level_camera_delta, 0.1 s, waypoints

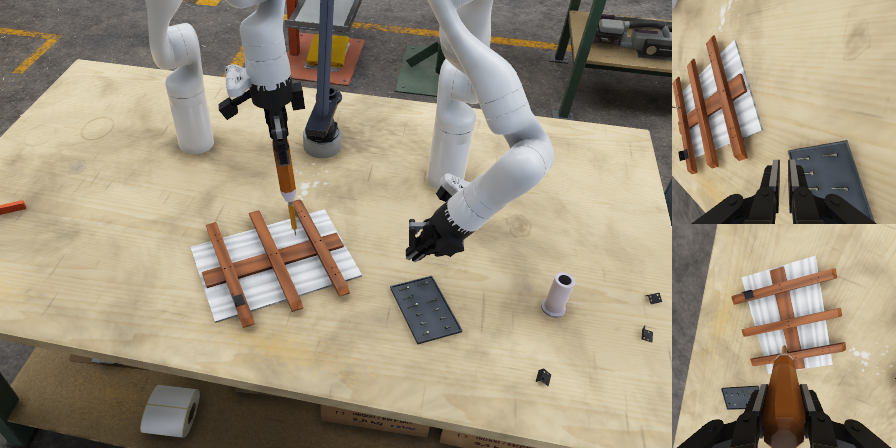R -100 717 908, 9 99 -10, -16 12 98, 30. L 165 906 820, -48 87 16, 88 48 1, 8. Camera 1014, 0 71 70, 100 0 0

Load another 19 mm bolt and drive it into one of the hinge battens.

R464531475506501505470 L496504481481531489501
